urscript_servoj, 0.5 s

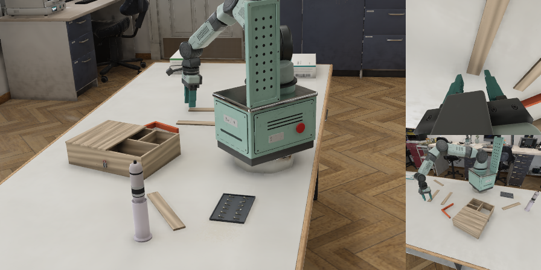R joints 23 75 35 70 -41 47 121, 599 -61 36, 2 8 -100, -98 22 0, 50. Camera -1368 1002 772, 81 -46 -37, -51 -86 -5
servoj([0.4065, 1.3016, 0.6119, 1.2141, -0.7143, 0.8195, 2.1062])
rq_move(120)

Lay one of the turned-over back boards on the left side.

servoj([0.4875, 1.3145, 0.7183, 1.2493, -0.8540, 0.9153, 1.4755])
